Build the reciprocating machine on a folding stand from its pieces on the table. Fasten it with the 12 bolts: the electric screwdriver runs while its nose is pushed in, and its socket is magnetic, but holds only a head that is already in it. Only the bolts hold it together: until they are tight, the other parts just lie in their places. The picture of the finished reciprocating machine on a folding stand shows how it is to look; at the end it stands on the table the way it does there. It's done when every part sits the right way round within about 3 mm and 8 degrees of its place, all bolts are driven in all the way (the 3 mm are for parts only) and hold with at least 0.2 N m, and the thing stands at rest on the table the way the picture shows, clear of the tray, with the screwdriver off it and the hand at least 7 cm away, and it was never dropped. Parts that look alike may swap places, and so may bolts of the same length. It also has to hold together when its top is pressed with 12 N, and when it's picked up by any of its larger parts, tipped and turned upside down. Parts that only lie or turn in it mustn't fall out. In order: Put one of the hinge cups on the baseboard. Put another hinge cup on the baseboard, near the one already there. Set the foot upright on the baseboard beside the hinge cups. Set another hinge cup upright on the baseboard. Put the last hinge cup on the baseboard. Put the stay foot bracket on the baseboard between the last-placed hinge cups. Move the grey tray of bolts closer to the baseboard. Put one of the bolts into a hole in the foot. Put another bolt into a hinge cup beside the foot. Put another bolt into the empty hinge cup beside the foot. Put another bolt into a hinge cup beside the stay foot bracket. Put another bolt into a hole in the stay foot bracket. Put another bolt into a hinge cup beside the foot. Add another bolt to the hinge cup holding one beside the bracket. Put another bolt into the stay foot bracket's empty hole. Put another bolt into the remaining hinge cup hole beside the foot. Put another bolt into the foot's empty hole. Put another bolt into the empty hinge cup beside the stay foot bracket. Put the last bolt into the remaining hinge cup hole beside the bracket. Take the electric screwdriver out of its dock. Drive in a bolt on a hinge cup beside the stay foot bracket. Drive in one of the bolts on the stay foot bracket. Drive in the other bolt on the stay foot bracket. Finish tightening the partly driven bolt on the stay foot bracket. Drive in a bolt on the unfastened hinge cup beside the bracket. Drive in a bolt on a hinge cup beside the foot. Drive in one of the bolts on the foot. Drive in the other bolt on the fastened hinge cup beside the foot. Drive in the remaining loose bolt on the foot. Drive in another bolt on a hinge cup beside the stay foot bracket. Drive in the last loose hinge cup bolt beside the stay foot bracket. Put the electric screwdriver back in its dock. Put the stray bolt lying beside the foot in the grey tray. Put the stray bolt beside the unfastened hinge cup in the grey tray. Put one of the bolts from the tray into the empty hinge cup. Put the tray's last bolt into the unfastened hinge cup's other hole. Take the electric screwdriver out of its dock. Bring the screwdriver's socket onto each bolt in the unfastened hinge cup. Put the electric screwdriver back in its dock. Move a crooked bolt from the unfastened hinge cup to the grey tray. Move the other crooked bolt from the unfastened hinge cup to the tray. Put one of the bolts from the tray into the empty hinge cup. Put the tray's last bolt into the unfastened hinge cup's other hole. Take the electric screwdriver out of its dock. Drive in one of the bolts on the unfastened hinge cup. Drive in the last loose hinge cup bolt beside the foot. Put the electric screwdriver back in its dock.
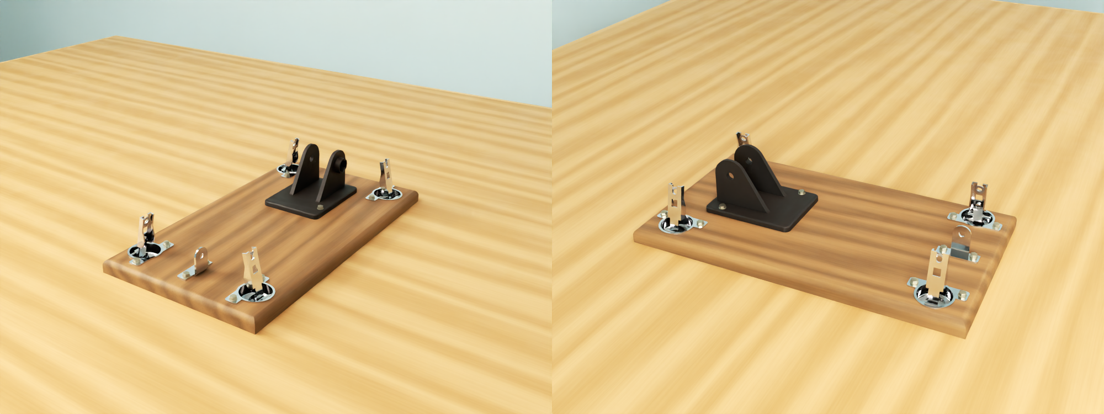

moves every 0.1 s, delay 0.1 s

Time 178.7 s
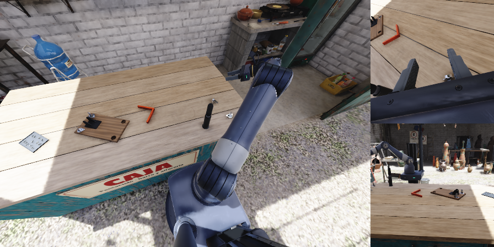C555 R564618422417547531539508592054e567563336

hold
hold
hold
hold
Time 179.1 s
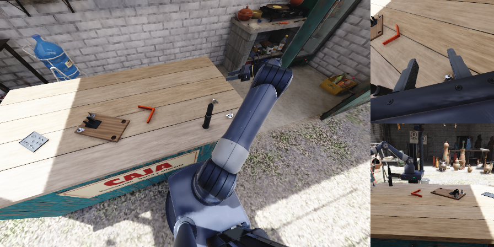C555 R564618422417547532539507592054e568564336

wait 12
R500501499
R500507499
R501515498
R503523498
R503530498
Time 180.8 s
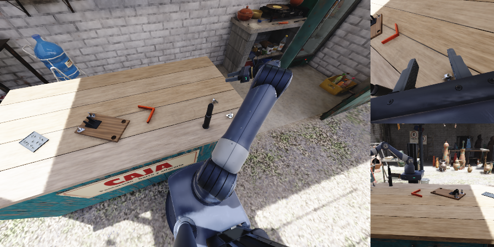C555 R565623422418547532539507592054e569566337

R502538498
R502543498
R502546498
R501547499
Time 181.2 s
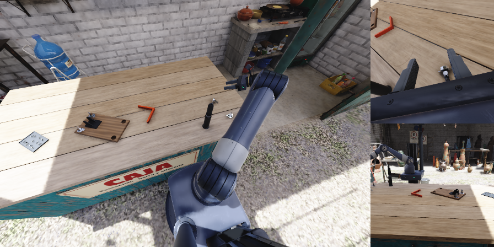C555 R566637421417547532539508592054e572572340

R500542500
R498537501
R495530501
R493524501
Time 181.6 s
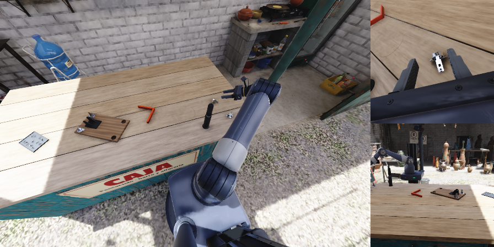C555 R566656422417547532539507592054e574583344

R494516501
R495510501
hold
R499500500
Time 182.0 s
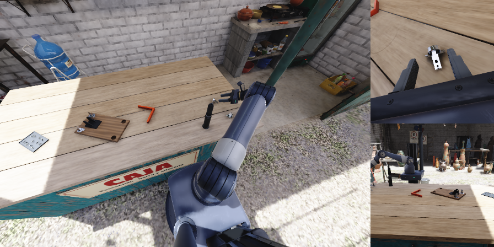C555 R564665422417547532539507592054e574588346

hold
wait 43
R499501499501500499473
R496507499503500498500
R493513500504501498500
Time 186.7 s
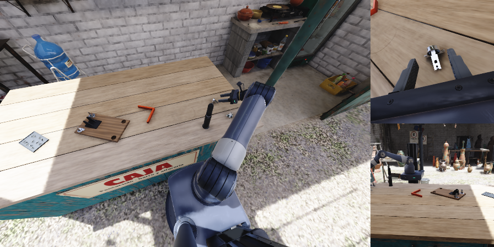C555 R563665423418547532539507592050e574588346

R492513501505501498500
R492511502505501498500
R492508502504501498500
R493507502503500498500
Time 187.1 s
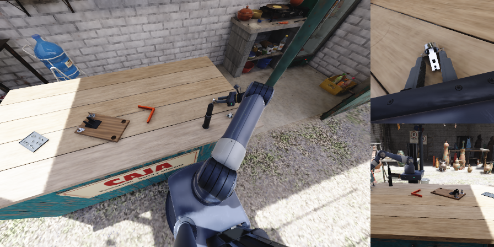C555 R560671423420547536541499591027e573588347

R494504502503500498500
R495503502503501499500
R496502501502501499500
R497501500501500499500
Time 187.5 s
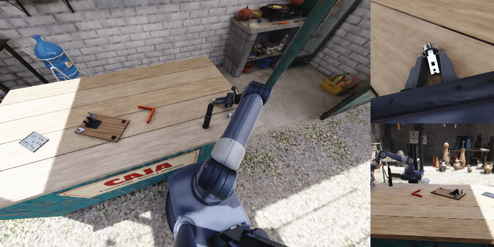C555 R558673425421547539541494591027e571588347

R498499500
hold
R499499499500500500473
hold
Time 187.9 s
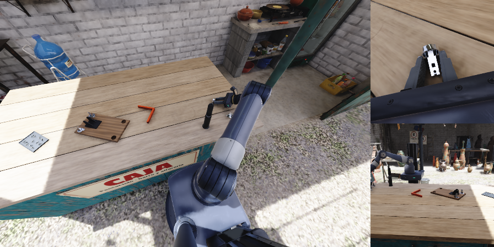C555 R557674425421547540541493591027e571588348

hold
hold
hold
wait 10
R498496498
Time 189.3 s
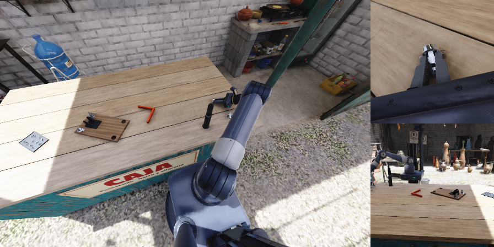C555 R557674425421547539541493591013e571588348

R494490497500499500500
R486486493499498500500
R477485488497496500500
R467485483495493499500
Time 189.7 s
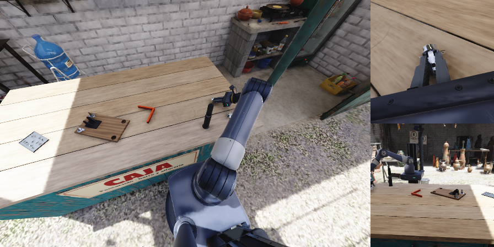C555 R553670423421548537540494592013e569584347

R459486480492490496500
R454488478491488494500
R454490477492486492500
R456492477492485491500
